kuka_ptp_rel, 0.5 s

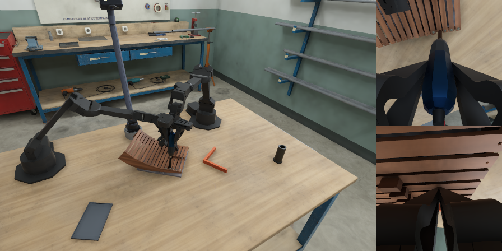R joints 74 45 62 -20 43 35, 282 140 48, 37 44 -82, -77 64 0, 0. L joints 50 26 59 4 82 -4, 393 59 200, 9 -21 -97, 80 59 -5, 27. Camera 1048 -253 751, -72 43 -54, 49 87 4

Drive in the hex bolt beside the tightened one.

R: PTP_REL {A1 0.01, A2 -0.12, A3 0.32, A4 -0.15, A5 -0.36, A6 0.01}
L: PTP_REL {A1 -0.35, A2 -0.40, A3 0.88, A4 0.59, A5 -0.53, A6 -0.27}
L: GRIP(22.4)
